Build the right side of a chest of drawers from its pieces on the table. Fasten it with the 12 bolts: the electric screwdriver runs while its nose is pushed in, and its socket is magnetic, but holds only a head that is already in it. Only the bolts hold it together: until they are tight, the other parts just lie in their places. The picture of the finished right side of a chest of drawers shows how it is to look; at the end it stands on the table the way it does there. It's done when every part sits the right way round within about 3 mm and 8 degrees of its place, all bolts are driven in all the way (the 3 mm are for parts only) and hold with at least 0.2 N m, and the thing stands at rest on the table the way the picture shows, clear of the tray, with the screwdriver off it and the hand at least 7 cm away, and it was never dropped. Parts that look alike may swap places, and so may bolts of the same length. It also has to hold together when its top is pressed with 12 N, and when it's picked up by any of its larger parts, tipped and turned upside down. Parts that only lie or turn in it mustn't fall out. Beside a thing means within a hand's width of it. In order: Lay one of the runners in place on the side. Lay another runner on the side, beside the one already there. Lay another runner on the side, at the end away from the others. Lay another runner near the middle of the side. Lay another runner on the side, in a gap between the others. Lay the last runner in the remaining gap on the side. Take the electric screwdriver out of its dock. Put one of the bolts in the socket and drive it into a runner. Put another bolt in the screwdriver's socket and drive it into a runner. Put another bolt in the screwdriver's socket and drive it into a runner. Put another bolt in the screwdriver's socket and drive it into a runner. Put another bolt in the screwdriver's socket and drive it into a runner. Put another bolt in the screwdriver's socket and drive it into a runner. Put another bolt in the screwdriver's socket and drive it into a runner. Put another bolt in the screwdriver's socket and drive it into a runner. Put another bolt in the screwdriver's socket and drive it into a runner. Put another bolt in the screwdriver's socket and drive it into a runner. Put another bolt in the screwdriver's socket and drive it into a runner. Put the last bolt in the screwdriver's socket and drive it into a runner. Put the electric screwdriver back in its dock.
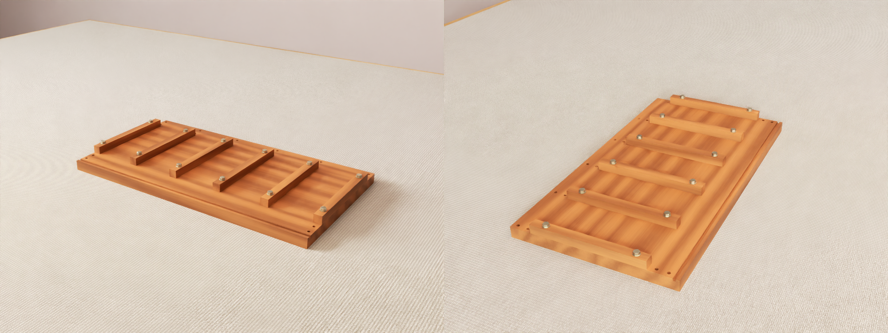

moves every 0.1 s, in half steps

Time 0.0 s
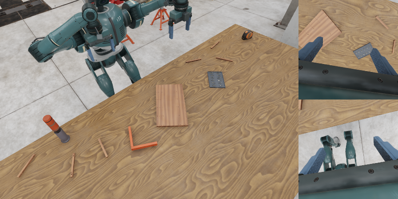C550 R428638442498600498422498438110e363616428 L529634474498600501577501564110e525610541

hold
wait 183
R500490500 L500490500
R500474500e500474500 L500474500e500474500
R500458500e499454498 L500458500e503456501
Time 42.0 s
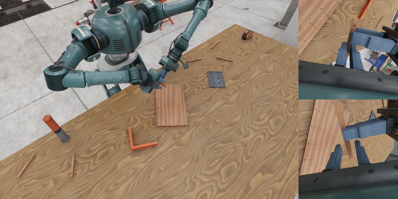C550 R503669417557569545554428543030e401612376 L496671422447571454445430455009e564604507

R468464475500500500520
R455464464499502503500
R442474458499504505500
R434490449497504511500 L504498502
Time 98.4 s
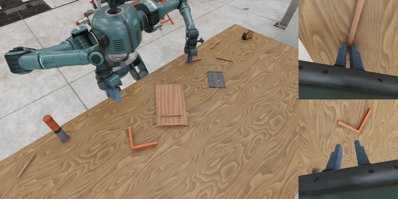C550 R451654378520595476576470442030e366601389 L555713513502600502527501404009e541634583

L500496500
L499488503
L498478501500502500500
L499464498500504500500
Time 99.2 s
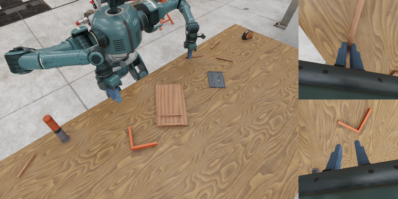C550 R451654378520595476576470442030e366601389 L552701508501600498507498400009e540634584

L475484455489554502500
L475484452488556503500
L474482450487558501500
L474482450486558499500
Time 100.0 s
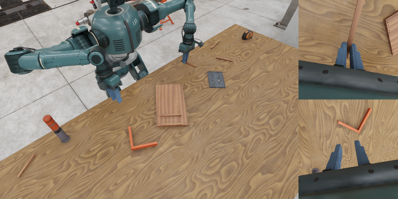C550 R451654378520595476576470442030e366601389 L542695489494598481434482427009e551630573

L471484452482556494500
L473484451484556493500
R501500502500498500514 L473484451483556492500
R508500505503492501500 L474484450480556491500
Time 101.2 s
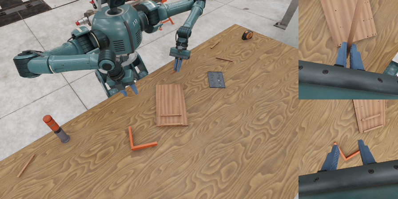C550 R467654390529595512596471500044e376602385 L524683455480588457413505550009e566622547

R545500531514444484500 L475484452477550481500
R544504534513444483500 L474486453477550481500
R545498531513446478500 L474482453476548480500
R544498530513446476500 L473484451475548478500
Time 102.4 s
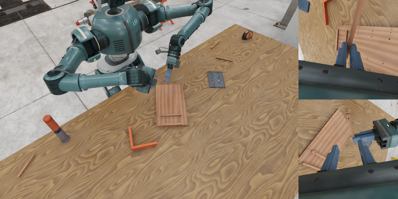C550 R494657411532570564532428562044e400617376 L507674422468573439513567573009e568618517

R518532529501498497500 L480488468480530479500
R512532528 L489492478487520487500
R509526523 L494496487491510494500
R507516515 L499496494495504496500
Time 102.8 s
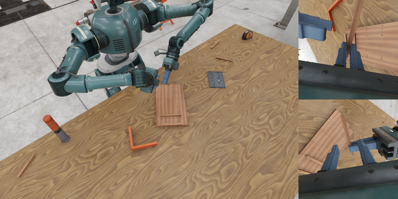C550 R496663416532569564531428562044e403619375 L505672418466570437529571564009e568616512

R502510508
L500498500500500500500
R500500500
hold
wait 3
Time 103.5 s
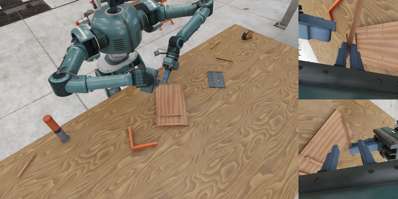C550 R497664418533569564531428562044e404619375 L505672418466570437529572563009e568616512

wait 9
R500502500500500500480
R502504503
R504508507
R507512512
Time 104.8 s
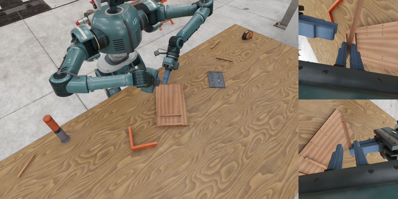C550 R497665418533569564531428562024e404619375 L505672418466570437529572563009e568616512

R508516516500498500500
R508520521
R509520518
R507516515
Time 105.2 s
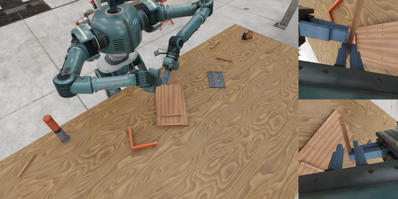C550 R499669422532569565531428562024e407621375 L505672418466570437529571563009e568616512

R503512512
R502508508
R503504505
hold
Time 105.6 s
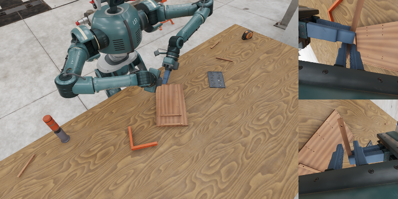C550 R500671424532569565531428562024e409622375 L505672418466570437529572563009e568616512

hold
R502500499500500500476
hold
R500500500
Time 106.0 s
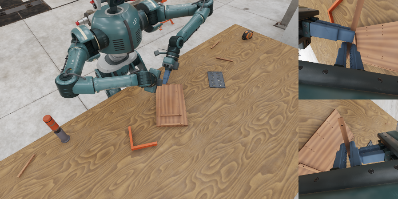C550 R500671424532569565531428562009e409622375 L505672418466570437529571563009e568616512

hold
hold
R500498500
hold
L500502500
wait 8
L500502500500500500521
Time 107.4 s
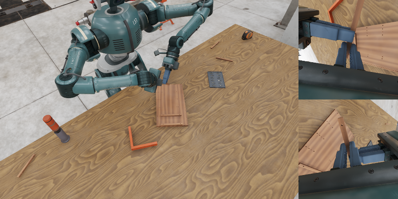C550 R500671424532570564531428562008e409622375 L505672418466570437529572563009e568616512

hold
hold
hold
hold
hold
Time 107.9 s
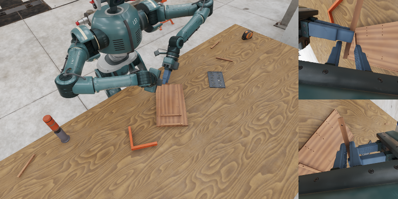C550 R500671424532569565530428562008e409622375 L505672418466570437529572563030e568616512

L501496502
L503490510
L510478520
L517466532501498502500
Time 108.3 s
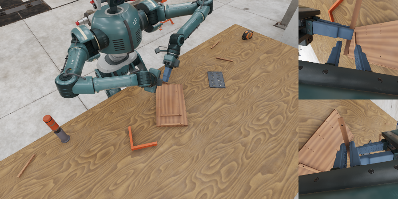C550 R500671424532569565531428562008e409622375 L507669421466570437529572564030e568615515

L528462542505494504520
L538470552511486510500
R499498498 L552486555517478516500
R497494495 L559504555524468520500
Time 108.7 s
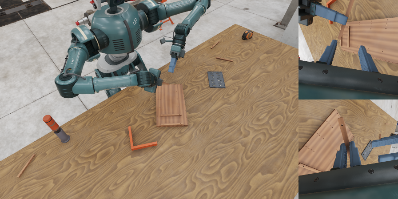C550 R500670424532569565531428562008e409622375 L516664432468572439514567573050e568615531

R494488490498498497500 L564518552529460525500
R493486488494492494500 L570524553530456526500
R496490493488482488500 L573526554530454526500
R501498502481472481500 L572526552529454525500
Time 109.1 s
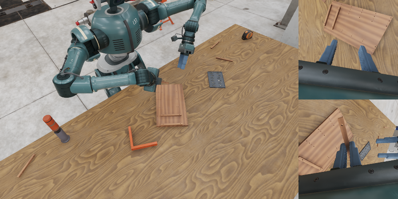C550 R499668422531571563520430569008e407621375 L531669444472579446475549584050e566619545

R503506510477464477500 L571526551528452523500
R505514516474460473500 L573526551528450523500
R507518519473456472500 L573524551527450521500
R508518521473454472500 L568524550528450518500
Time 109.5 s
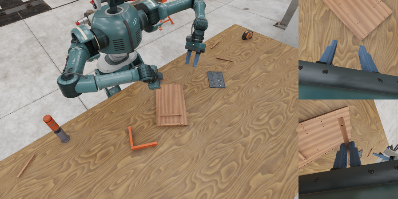C550 R500671425527577558482445582008e411622376 L547674456477585453439525575050e562623555

R508518521473454474500 L567526553528450518500
R505516520473454474500 L571526555525450518500
R507516519474452476500e526496505 L571526555524448516500
R507516519475450478500 L572528552524446513500
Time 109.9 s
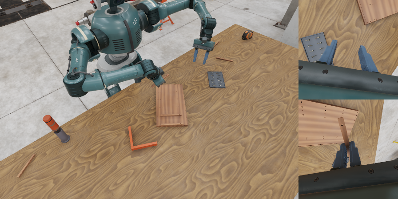C550 R501675430522583550445468577008e416622377 L561680468482590461412503548050e559626562

R509518518476450480500 L571526551523446512500
R508518521476450480500 L572522550523446512500
R506518522476450480500 L572520552522446510500
R506518522477448481500 L571520555521444508500
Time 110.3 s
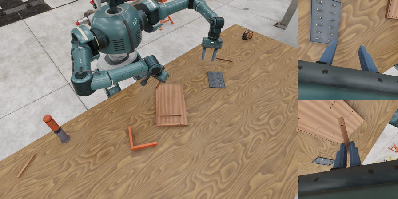C550 R502679434518589542416492553008e423623378 L577685480488595471401490508050e558627564

R508518521478448483500 L569520556521444508500
R510516520478448483500 L568520554520444506500
R510516520479446485500e534494514 L569520552519444505500
R507516519480446486500 L572522550518444503500e506498491
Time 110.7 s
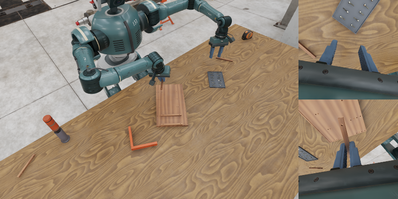C550 R504683439513593534402508516008e431623381 L592689492493598481408487464050e558628565

R505516520478446487500 L577524549517444501500
R504516518478444487500 L578524551516442500500
R504520518482444490500 L575526555518442499500
R507516519483444492500 L573522554517444497500e511492479
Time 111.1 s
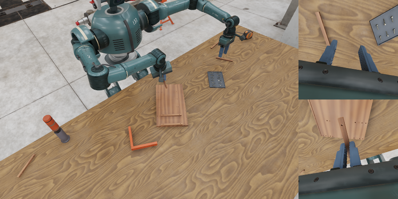C550 R505686443509596525405516472008e438622384 L608694503498600492432493427050e559627561

R507518519481444493500e535506519 L565524549514448496500
R507518519481444493500 L554530542511454495500e510496478
R507518519482444494500 L539536530510466497500
R507514519485442495500 L523534519505480497500
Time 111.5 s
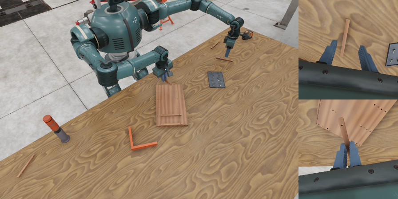C550 R507690447506599515427514433008e446622389 L619701511502600500457501410050e562626557

R507516519485442498500 L511534510
R507514519485442498500 L504524502
R508514521486442499500 L502514499499500498500
R507516519487442501500
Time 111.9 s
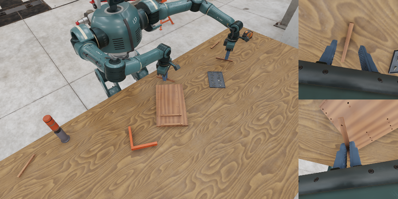C550 R508693451502600506463506407008e453622394 L620706512503600500459501409050e563627555

R507518519487444501500 L500500500500500500500
R508522516489450502500
R506526513492462502500
R504530507494476501500
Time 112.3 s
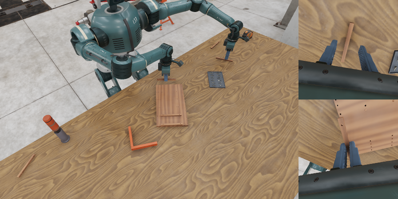C550 R509699454500600498495498400008e459624400 L620705512502600500459501409050e563627555

R503528505497486499500
R502520503500494500500
R499512503
hold
